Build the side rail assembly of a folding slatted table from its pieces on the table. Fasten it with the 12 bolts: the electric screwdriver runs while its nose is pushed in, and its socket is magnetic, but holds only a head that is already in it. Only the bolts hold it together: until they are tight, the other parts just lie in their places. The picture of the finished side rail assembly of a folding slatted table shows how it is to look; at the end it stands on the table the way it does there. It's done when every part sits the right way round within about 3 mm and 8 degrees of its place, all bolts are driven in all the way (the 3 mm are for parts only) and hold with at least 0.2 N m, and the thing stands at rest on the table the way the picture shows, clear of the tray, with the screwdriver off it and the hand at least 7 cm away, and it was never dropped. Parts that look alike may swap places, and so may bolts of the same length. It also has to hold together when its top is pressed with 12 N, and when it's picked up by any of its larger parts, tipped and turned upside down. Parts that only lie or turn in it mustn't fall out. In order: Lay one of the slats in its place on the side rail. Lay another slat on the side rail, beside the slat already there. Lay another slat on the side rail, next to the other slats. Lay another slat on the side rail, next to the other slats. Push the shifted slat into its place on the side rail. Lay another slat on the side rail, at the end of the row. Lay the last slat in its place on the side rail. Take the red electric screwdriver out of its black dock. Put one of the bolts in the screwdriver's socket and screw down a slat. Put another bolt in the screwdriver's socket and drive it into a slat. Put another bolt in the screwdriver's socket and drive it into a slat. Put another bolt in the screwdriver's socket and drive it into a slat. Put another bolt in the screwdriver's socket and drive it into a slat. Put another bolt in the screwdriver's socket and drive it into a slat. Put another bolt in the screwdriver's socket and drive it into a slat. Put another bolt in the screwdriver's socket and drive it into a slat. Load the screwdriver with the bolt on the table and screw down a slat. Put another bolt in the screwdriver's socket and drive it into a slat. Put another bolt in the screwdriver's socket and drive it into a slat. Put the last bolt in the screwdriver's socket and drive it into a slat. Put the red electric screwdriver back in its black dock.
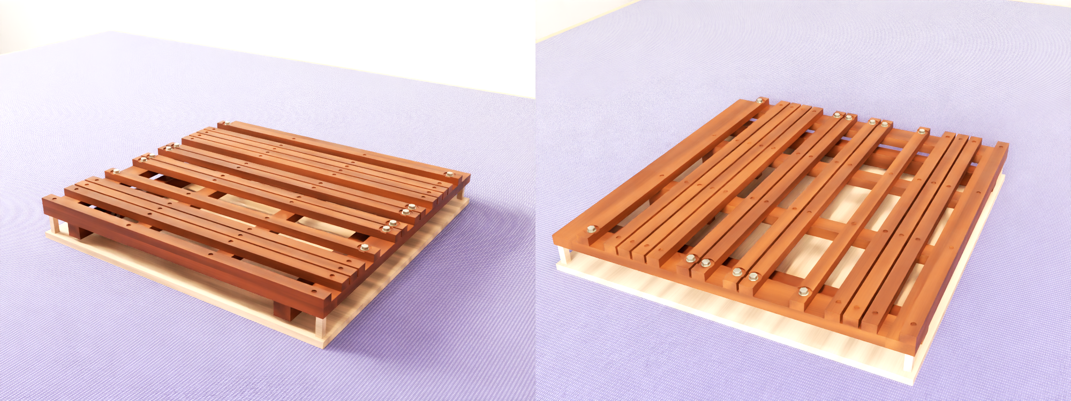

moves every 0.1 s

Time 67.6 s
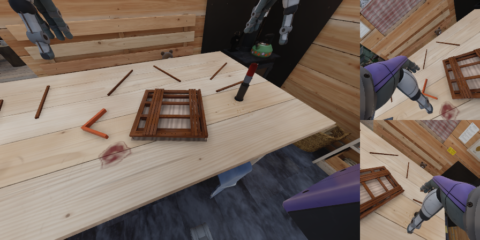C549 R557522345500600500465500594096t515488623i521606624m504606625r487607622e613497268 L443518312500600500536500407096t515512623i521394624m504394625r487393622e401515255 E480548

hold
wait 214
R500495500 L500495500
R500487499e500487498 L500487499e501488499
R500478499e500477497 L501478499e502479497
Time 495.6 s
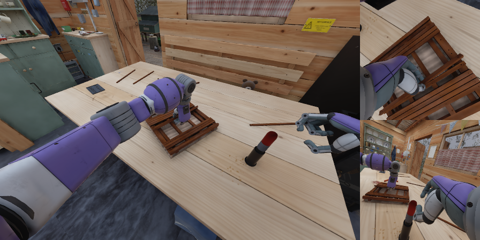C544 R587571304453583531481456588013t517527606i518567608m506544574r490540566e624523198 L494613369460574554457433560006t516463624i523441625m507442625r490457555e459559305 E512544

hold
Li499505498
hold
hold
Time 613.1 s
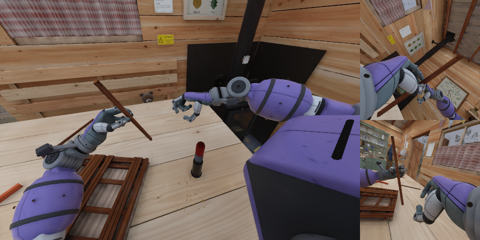C539 R498570344445582485422456544012t517528606i518566607m506544574r490540566e602544297 L457556325598479498506536407007t516463624i523441625m506442625r490457556e431592235 E463539

B502528500
Li499505498 B503532500
B503535500
B503536500
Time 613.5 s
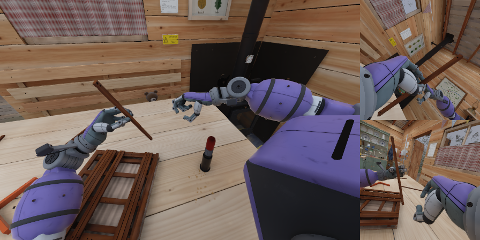C538 R498571342446582484421456544012t517528606i518566607m506544574r490540566e603545297 L457557323598479499506536407007t516463624i523441625m506442625r490457556e432593233 E463539

Li499504499 B503537500
B503535500
R501500500 B503533501
B502528501
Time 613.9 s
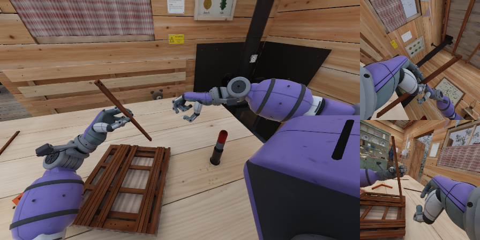C538 R500572341446583484421457544012t517528606i518566607m506544574r490540566e605547296 L459559322598479499506536407007t516463624i523441625m506442625r490457556e435595232 E463539

B502524500
B501519500
B501513500
B501506500
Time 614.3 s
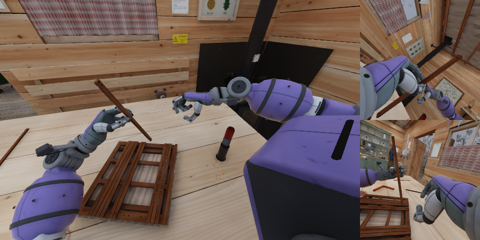C538 R498568346446583485421457544012t517528606i518566607m506544574r490540566e603543300 L457555328598479498506536407007t516463624i523441625m506442625r490457556e433591237 E463539

hold
hold
hold
hold
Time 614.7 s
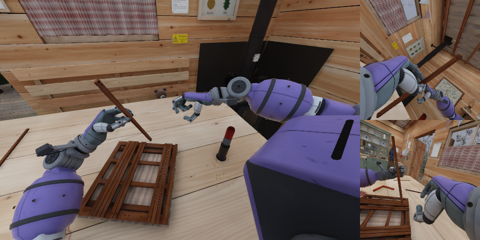C538 R499568346446582485422457544012t517528606i518566607m506544574r490540566e603543300 L457555328598479498506536407007t516463624i523441625m506442625r490457556e433591237 E463539

hold
hold
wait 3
Lt500492497
hold
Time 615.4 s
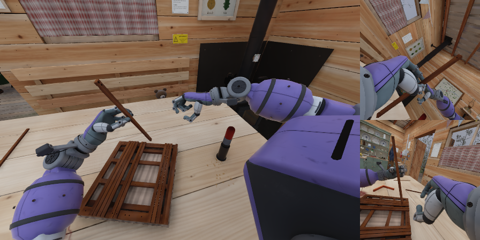C538 R499568346446582485422457544012t517528606i518566607m506544574r490540566e603543300 L458555328598479498506536407007t516463623i523441625m506442625r490457556e433591237 E463539

hold
hold
hold
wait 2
L500502500497500503500
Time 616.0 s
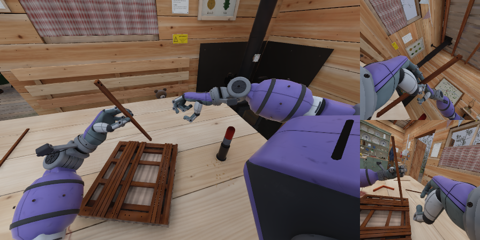C538 R499568346446582485422457544012t517528606i518566607m506544574r490540566e603543300 L458555328598479498506536407007t516464623i523441625m506442625r490457556e433591237 E463539

L500504499493501508500
L500506498489502513500
L500508498485502516500
L499508498484500517500
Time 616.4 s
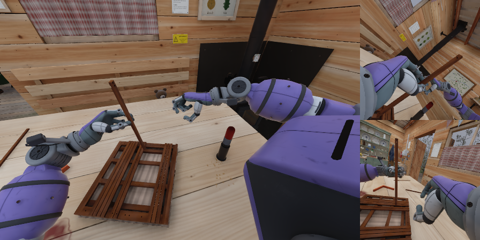C538 R499568346446582485422457544012t517528606i518566607m506544574r490540566e603543300 L458558327600498498499519402007t516464623i523441625m506442625r490457556e425587235 E463539

L499508498485499517500
L500508498485499517500
L501508498486498516500
L501508498486497516500
